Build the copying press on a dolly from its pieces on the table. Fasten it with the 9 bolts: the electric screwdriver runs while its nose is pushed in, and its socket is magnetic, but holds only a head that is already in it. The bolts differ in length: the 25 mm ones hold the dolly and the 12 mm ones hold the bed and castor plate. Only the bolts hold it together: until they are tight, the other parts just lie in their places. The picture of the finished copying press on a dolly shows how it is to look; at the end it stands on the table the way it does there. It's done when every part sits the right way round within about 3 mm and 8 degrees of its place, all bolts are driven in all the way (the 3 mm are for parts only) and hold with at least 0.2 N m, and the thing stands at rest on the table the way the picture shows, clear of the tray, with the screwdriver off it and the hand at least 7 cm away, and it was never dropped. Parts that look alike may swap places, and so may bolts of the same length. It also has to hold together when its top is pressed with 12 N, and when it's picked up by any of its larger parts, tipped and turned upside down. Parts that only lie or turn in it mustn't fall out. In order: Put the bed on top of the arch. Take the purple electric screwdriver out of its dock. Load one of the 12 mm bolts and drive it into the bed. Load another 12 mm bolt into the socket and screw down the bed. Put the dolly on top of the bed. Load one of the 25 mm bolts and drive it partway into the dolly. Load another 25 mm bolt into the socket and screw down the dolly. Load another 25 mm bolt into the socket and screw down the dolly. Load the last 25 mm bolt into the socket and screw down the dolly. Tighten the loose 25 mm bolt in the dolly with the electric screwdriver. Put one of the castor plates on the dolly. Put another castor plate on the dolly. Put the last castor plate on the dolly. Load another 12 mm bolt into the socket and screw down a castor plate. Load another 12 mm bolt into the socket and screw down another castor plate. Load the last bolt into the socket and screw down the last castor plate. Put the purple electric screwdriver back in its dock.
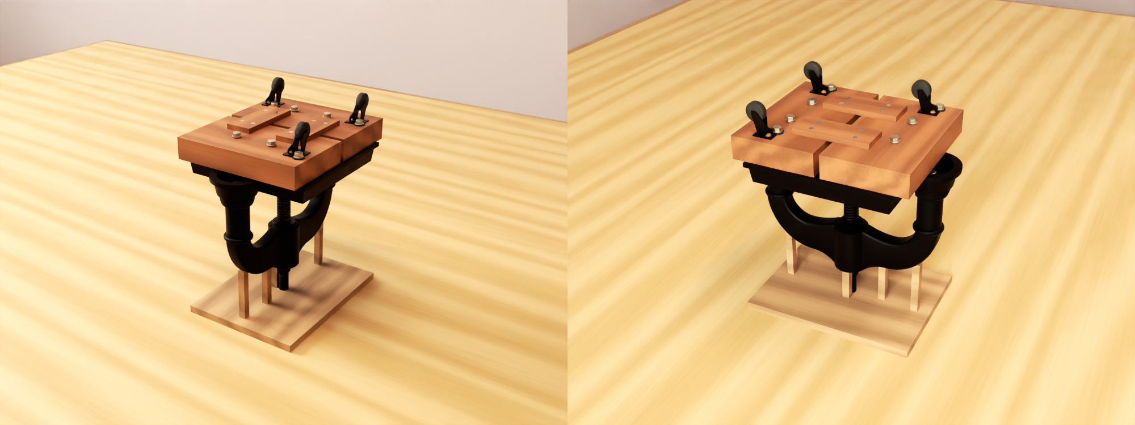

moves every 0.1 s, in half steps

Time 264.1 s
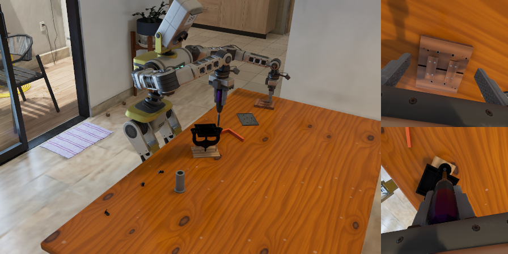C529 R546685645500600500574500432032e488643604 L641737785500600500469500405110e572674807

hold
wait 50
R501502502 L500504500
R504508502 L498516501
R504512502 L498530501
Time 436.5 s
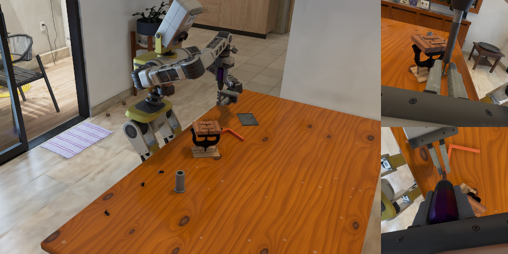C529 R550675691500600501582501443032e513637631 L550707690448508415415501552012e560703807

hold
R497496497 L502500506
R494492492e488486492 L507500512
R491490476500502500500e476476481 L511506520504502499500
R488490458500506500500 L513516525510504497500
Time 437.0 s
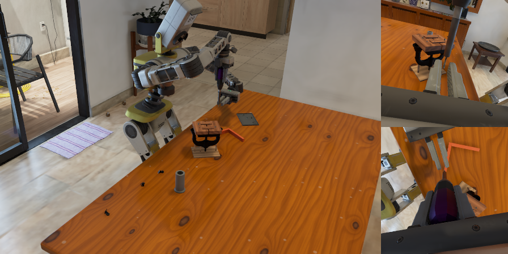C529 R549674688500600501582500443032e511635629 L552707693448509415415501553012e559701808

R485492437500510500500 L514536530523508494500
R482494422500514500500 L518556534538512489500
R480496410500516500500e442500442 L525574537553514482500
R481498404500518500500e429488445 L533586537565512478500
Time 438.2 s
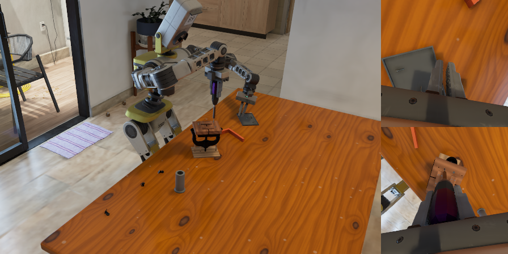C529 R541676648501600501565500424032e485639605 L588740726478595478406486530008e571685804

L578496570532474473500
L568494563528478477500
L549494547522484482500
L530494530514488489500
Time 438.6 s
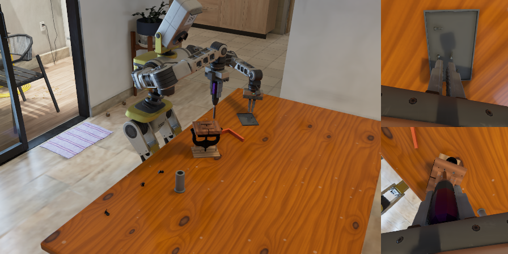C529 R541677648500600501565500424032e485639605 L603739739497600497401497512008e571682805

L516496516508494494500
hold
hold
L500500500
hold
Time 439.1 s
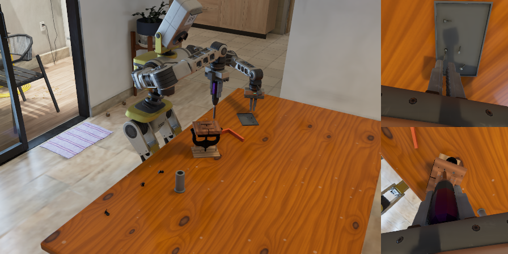C529 R541677648500600501565500424032e485639605 L605739741500600500400500510008e571682805

hold
hold
hold
hold
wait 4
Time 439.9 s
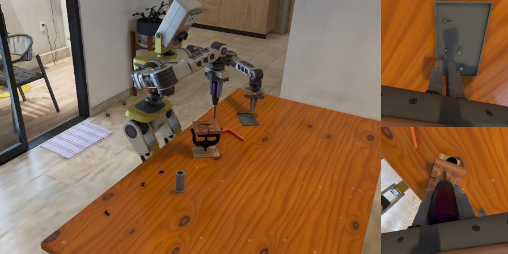C529 R541677648500600501565500424032e485639605 L605739741500600500400500510008e571682805

hold
hold
hold
hold
hold
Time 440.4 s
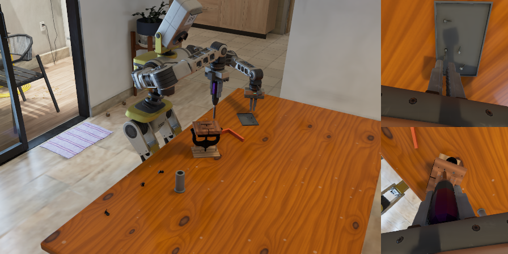C529 R541677648500600501565501424032e485639605 L605739741500600500400500510008e571682805

hold
hold
hold
hold
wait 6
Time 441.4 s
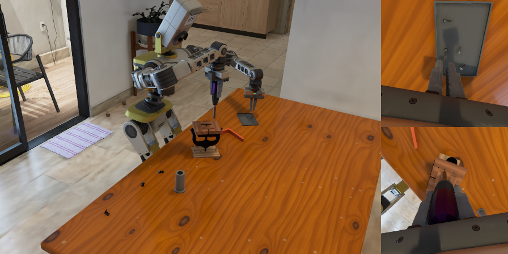C529 R541677648500600501565500424032e485639605 L605739741500600500400500510008e571682805

hold
hold
hold
hold
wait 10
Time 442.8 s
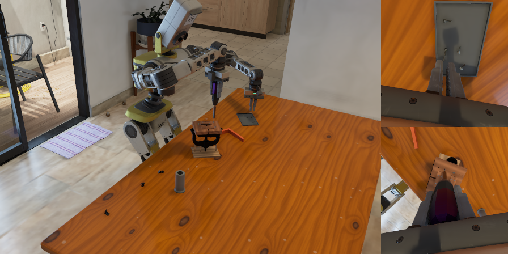C529 R541677648500600501565500424032e485639605 L605739741500600500400500510008e571682805

hold
hold
hold
hold
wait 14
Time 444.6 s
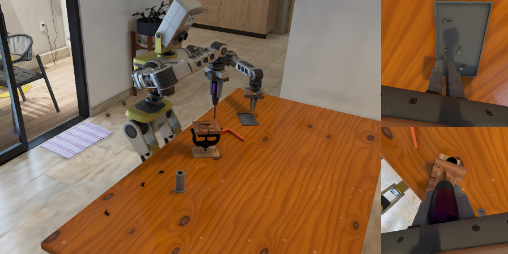C529 R541677648500600501565500424032e485639605 L605739741500600500400500510008e571682805

hold
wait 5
L500502500
R500500500 L500512500500498500500
R501502502 L497524500500496500500
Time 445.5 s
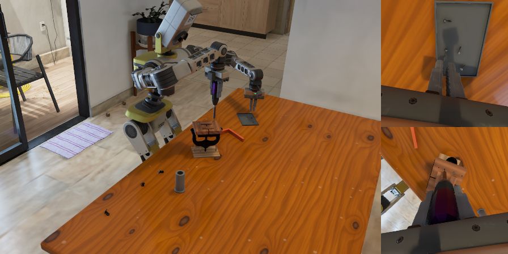C529 R541677648501600501565500424032e485639605 L605740741500600500400500509008e571682805

R501504502 L497536500500494500500
R501504502 L499542498500492500500
R500506500 L500538500500494500500
R500504500 L500528500
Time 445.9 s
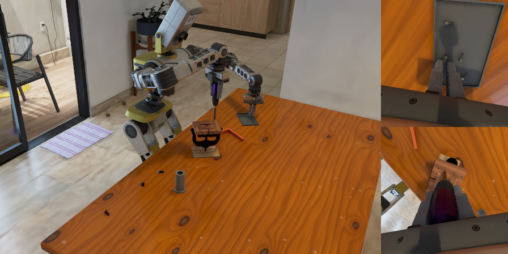C529 R541678648500600501565501424032e485640605 L605748741499600500400499504008e571685805

R500502500 L500518500
R500502500 L500510500499500498503
L500504500500500500503
L500502500500500500497
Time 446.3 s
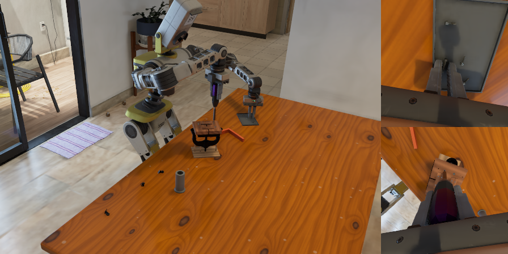C529 R541679648500600501565501424032e485640604 L605750741500600500400500504011e571686805

L500500500
hold
L499500498
L499500496
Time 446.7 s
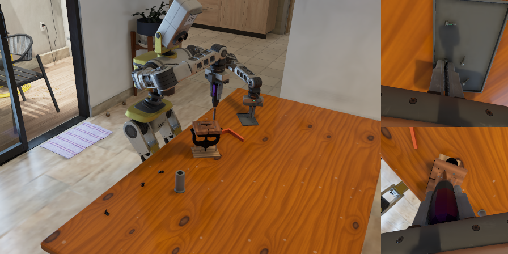C529 R541679648500600501565501424032e485640604 L605750741500600500400500504005e571686805

L501502494
L500502497500500500495
hold
hold
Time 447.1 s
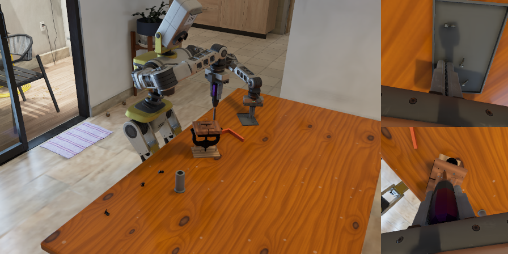C529 R541679648500600501565500424032e485640604 L605750741500600500400500504002e571686804

hold
hold
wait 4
Re525554495 Le496512498
hold
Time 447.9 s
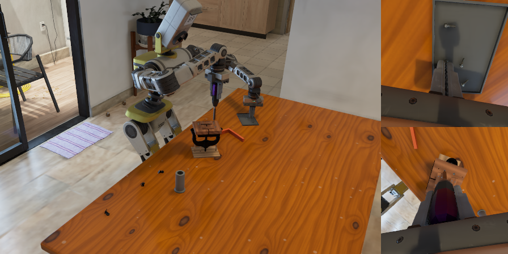C529 R541679648501600501565501424032e487644604 L605750740500600500400500504002e571687804

hold
hold
hold
hold
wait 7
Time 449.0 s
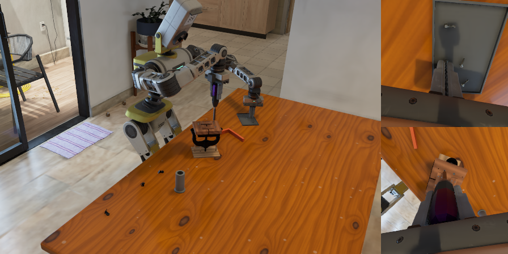C529 R541679648500600501565501424032e488647604 L605750740500600500400500504002e571688804

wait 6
R501504502
R501510502
R500514500
R500512500
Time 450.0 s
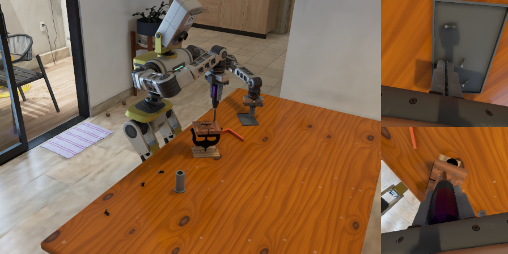C529 R541681648500600501565501424032e488648603 L605750740500600500400500504002e571688804

R500508500
R500506500
R500504500
R500502500
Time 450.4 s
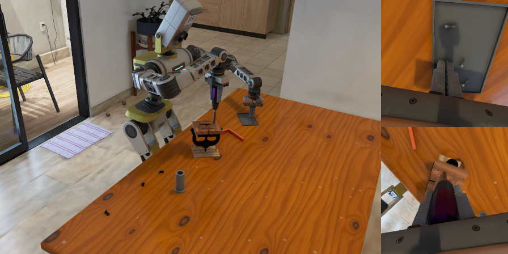C529 R541683648501600501565500424032e488649603 L605750740500600500400500504002e571688804

hold
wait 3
Re507518499
hold
hold
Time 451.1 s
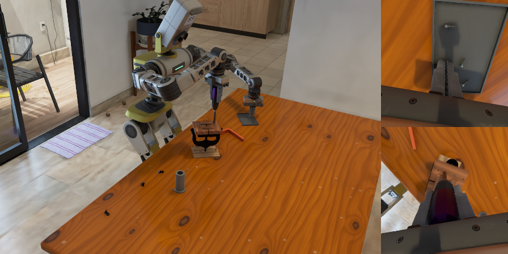C529 R541683648501600501565500424032e489651603 L605750740500600500400500504002e571687804

hold
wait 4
R500506500
R500512500
R500514500
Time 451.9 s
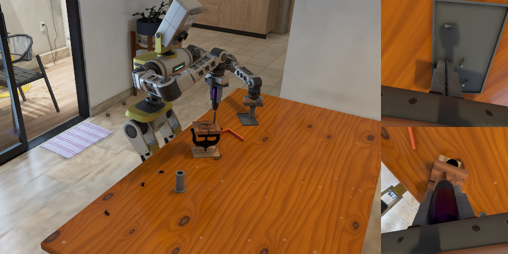C529 R541684648501600501565500424032e489652603 L605750740500600500400500504002e571687804

R500514500
hold
R500512500
hold
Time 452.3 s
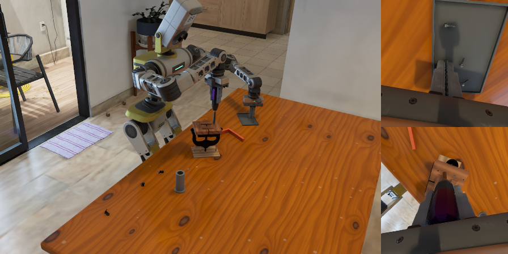C529 R541684648501600501565500424032e489652603 L605750741500600500400500504002e570687804

hold
hold
R500512500e502514499
L500500500
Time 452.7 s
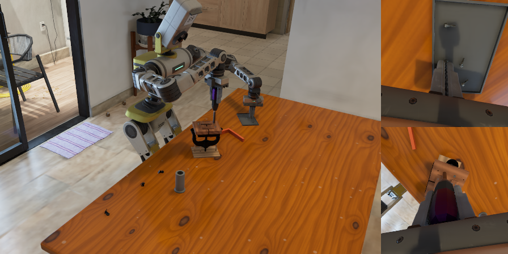C529 R541684648501600501565500424032e489652603 L605750741500600500400500504002e571688804

L500492500
L495486497497502503500
L487480487494506505500
L472480476488514510500
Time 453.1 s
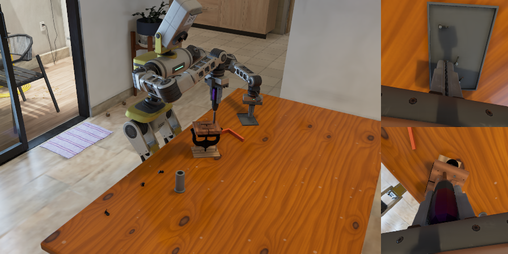C529 R541684648501600501565500424032e489653603 L602747739497600497400497508002e570687805

L455480464480524517500
R500512500 L436484454471530524500
L420484444462534529500
L411480439457536530500
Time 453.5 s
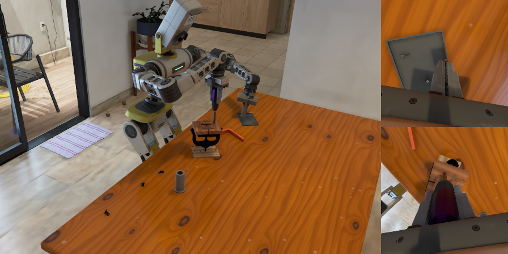C529 R541684648501600501565500424032e489653603 L587743729476594477407485533002e569687806

L411474439456534531500
L411466439451530532500
L412456440447524530500
L416446442443518529500
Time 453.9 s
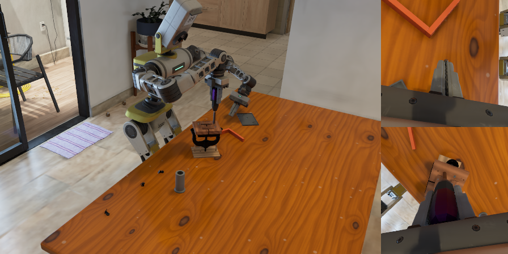C529 R541684648501600501565500424032e489653603 L568735716450573453420483558002e567690807

R499512498 L425436443442510527500
L436426444440502528500
L450418443438494528500
L464420441442486524500
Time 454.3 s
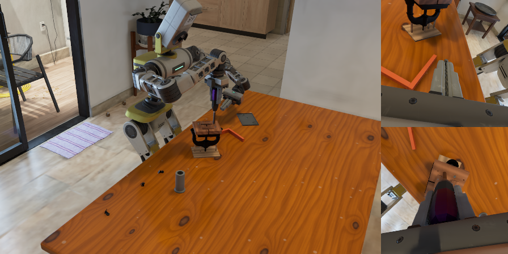C529 R541685648501600501565500424032e489653603 L555718704440535428422495563002e563694810

L474428444450482521500
R500512500 L482444450460482515500
L487462456475484510500
L489478465487490506500
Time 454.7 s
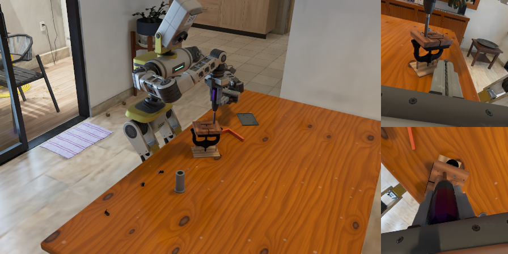C529 R541685648501600501565500424032e489653603 L551707693447509416415501553002e559701809

L492492475
L493498485
hold
hold
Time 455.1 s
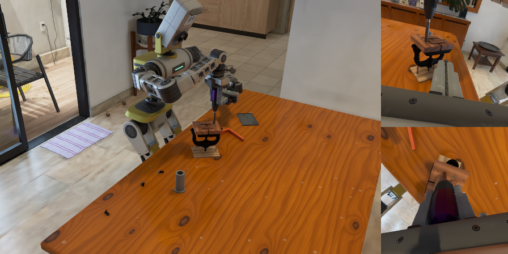C529 R541685648501600501565500424032e489653603 L550707691448508415415502553002e559703807

hold
R500512500
hold
hold
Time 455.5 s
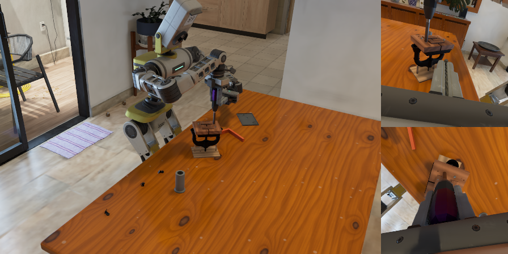C529 R541685648501600501565500424032e489653603 L550707691448508415415502553002e559703807

hold
hold
hold
hold
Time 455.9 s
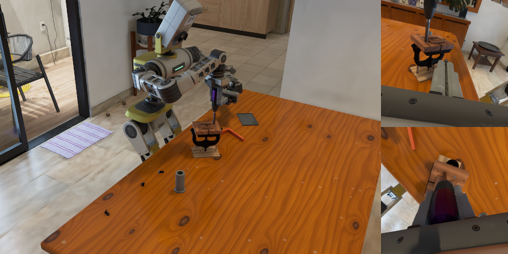C529 R541685648501600501565500424032e489653603 L550707691448508415415502553002e559703807

hold
R500512500
hold
hold
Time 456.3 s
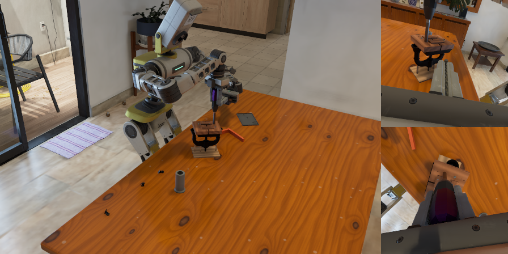C529 R541685648501600501565500424032e489654603 L550707691448508415415502553002e559703807

hold
hold
hold
hold
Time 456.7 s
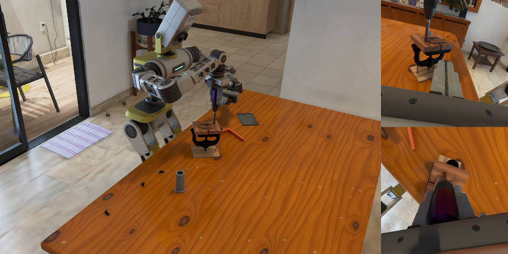C529 R541685648501600501565500424032e489654603 L550707691448508415415502553002e559703807

hold
hold
hold
hold
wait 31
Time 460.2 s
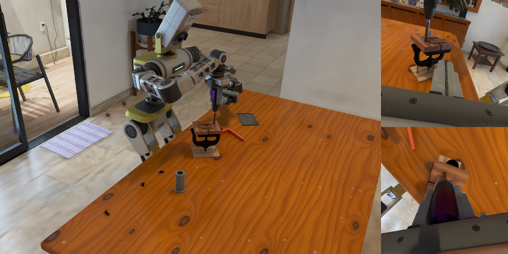C529 R541685648501600501565500424032e489654603 L550707691448508415415502553002e559703807

hold
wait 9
R499508498
R499506498e494492499
R499500498 Le501494502
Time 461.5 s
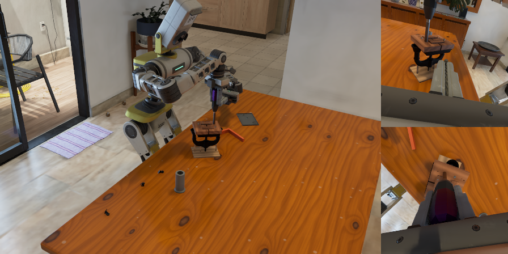C529 R541685648501600501565500424032e489653603 L550707691448508415415502553002e559703807

R500494500e496482501
R499488498
R500482500e495476504
R500468510500506500500e498458510
